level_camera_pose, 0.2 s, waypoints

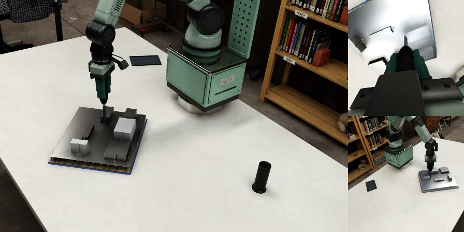R -197 759 1224, 2 100 -1, 30 0 96, 33. Camera 1687, 4 57 82, 100 -7 0
R451690556502600499530500596033

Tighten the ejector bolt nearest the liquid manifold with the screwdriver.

R451690556502600500529500596000
